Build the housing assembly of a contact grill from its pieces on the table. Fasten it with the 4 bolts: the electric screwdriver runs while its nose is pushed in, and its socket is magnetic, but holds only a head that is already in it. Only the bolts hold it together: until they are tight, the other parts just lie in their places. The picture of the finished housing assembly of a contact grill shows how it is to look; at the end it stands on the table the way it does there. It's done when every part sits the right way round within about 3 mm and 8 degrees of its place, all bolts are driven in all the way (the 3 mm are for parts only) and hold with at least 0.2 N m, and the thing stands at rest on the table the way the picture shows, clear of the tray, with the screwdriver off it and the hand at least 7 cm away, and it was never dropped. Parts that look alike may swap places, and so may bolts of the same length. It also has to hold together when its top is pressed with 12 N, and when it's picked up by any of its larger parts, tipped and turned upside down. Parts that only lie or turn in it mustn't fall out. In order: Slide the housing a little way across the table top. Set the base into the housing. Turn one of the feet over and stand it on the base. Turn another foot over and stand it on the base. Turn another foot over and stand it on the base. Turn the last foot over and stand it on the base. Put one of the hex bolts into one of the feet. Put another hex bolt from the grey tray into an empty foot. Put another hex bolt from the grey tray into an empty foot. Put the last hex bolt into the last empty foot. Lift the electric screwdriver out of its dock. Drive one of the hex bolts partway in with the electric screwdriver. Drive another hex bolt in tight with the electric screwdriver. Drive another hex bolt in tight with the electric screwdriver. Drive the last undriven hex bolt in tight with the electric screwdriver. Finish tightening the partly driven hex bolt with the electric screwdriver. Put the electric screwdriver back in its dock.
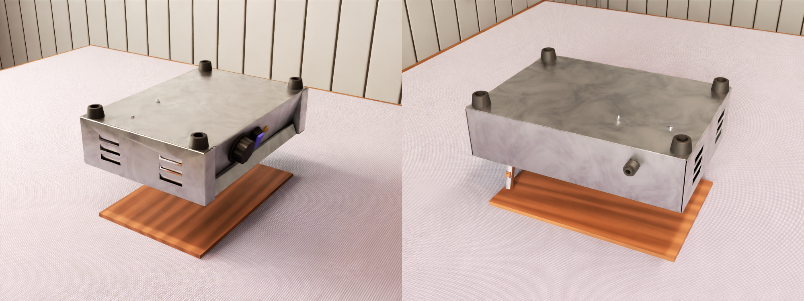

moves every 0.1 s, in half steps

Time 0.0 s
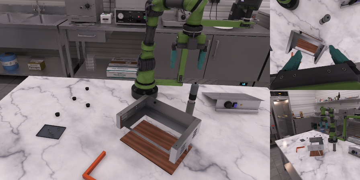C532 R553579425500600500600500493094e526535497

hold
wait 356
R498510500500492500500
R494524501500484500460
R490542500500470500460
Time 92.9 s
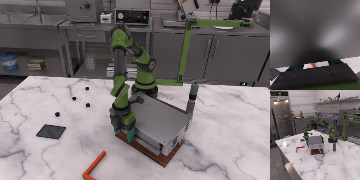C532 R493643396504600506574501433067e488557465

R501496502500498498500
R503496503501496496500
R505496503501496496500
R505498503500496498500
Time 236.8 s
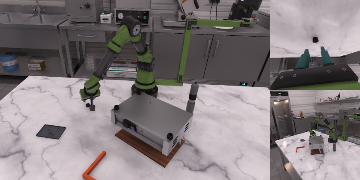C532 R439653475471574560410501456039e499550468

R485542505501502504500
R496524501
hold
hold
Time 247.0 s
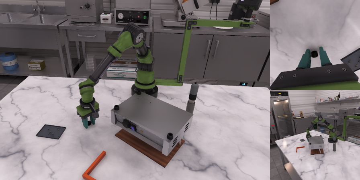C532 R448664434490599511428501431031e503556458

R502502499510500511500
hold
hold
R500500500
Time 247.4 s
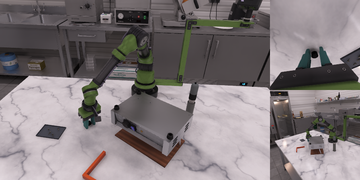C532 R448665434486598516428500431031e506557456

hold
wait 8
R502500500
R503502503500500500486
R503502503
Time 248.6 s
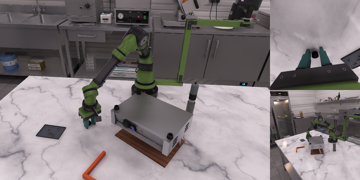C532 R448665434486598515428500431031e506557456

hold
hold
hold
hold
hold
R500500500500500500495
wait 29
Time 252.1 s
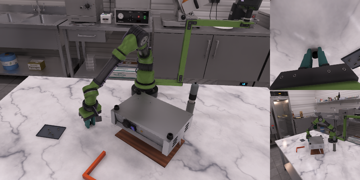C532 R449665434486598515428500431022e506557456

R500496500
R502480499
R503460495502496499500
R508442483509480496500
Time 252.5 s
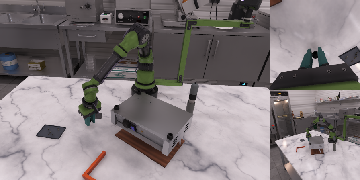C532 R449659433486598516430502428022e508555458

R515428469518462494500
R520422457525448491500
R519420453527442490500
R521420452527442490500
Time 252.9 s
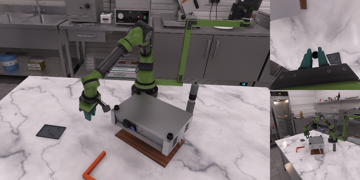C532 R453641424483595528464520409022e511553459

R524422450527440490500
R523426452529440490500
R525430454529442490500
R529434455529442490500
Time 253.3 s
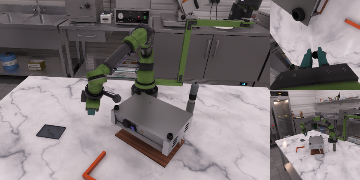C532 R459624414475589538508541409022e513555457

R533438456530440493500
R534438459532440493500
R536438461532442493500
R538442462534442494500
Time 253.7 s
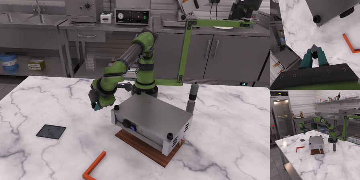C532 R467610405461581544547558434022e517559452

R540446462534442496500
R542448462535444498500
R545452463535444498500
R549458464537444498500
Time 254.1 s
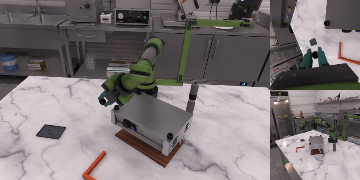C532 R476599396443570543569569477022e524565448

R551462465537444500500
R555466468538446503500
R558470470538446505500
R566476474538446505500
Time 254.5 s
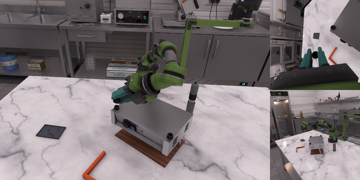C532 R489591389425557534566570527022e534568446

R571482477539448507500
R576490483539448511500
R581496486538448513500
R586502491538448515500
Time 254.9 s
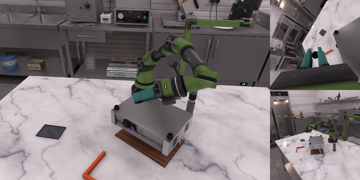C532 R507589386411542515540560569022e546565453

R591508498537450517500
R595516508537452519500
R595522516534456520500
R591528523532458520500
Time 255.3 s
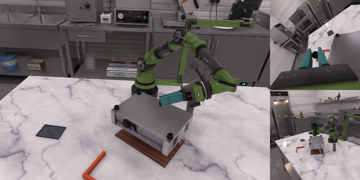C532 R528593388404527491503540591022e557561464

R585534530530462521500
R579542539526464522500e522486540
R574546546524466522500e506484528
R569548549522470521500e501490515
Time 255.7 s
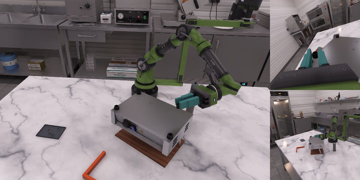C532 R545603397406515468471519594022e562557472

R565550546518472521500e503500505
R560550543516474518500e510506502
R552550541515478516500e516512502
R538546531509486512500e514516493
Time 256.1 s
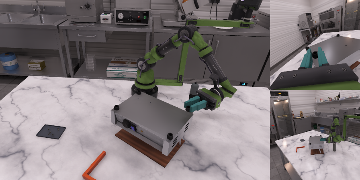C532 R558614406413507452452503588022e564558473

R521538517506492508500
R509522506503496503500
hold
hold
hold
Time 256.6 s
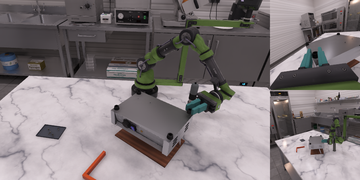C532 R560618408414506450450500586022e566560472

hold
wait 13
R500506500500500502500
R498516500497500503500
R496522499497500503500
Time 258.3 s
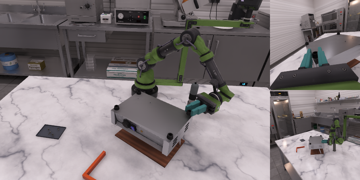C532 R559620408414504450450500586022e567562472

R498520500
R500514500500500502500
hold
R500502500500500500514
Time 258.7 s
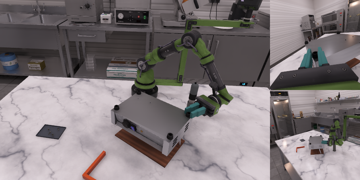C532 R559622408414502450450500587022e569564471

R500502500500500498511
hold
hold
hold
hold
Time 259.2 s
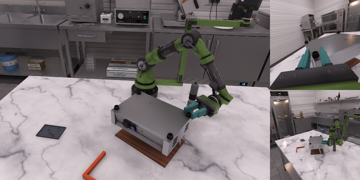C532 R559622408414503450450500587033e568564470

hold
R500500500
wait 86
R498490500
R496470499
R483456494493506494500
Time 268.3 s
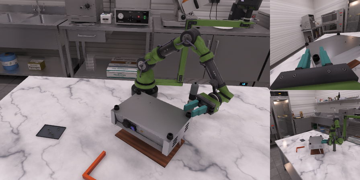C532 R558618407413503450450501587033e567562472

R458452488481518483500
R435452481473528475500
R421456476467534472500
R413462476464536471478e448482478
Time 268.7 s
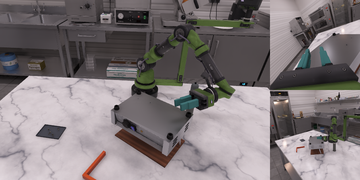C532 R543608403406512469473529592033e559556470

R408464479461538473500
R408468479459540474500
R410472479456540476500
R413480484456542477500
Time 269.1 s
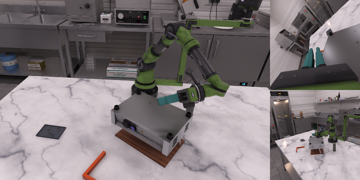C532 R523601398403525493510559580011e548554466

R416486491457544480500
R415490495457544484500
R417496497456544486500
R418500499456544488500e449502480
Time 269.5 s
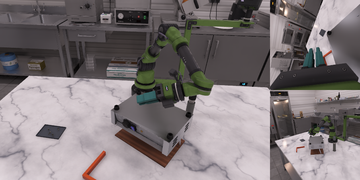C532 R504600397409539515541578547011e539554461

R419504504457546490500
R420510508457546492500
R422514511458548496500
R424516511458548496500
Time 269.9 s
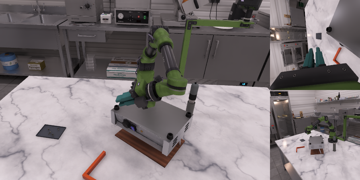C532 R489602399419550530554584507011e529555457

R425518513457548498500
R424522517459550501500
R426526518461550501500
R428530518463550502500
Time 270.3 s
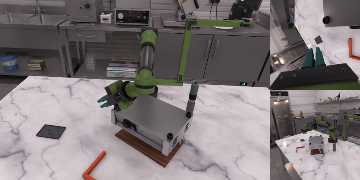C532 R470607403435563543546577456011e518557455

R430536519462552504500
R430540519464554506500
R428538520463554508500e440514501
R427542524465554508500
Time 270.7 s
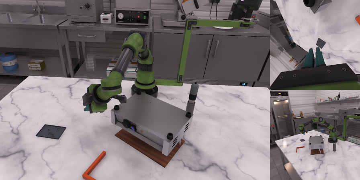C532 R454616408451573547516561422011e506560453

R428546526465554508500
R430550527467554509500
R430552529469554509500
R431554531469556511500
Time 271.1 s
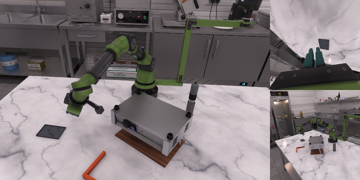C532 R438628414466582546476540411011e494564455

R433556532469556511500
R435558534471556512500
R434560536473556512500
R434560536473556510500
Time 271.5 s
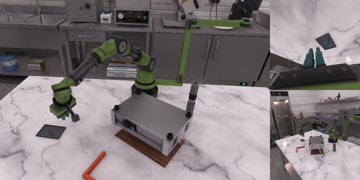C532 R423641422477589540437518425011e483568458

R436558537475554511500
R445558534477548509500
R454556530482540508500
R466552523486528507500
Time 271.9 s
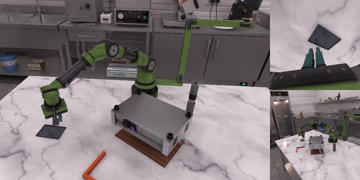C532 R412654429484593532414503449011e474573461

R479548512491516504500e477518509
R491534504
R498514501
R500502500500500500500
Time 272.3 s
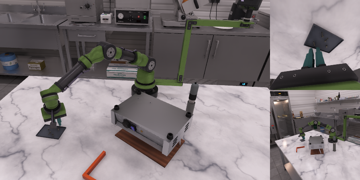C532 R410660430484594531412501453011e471576462

hold
hold
R500500500
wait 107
R500508500500498500500
R499518498500494500500
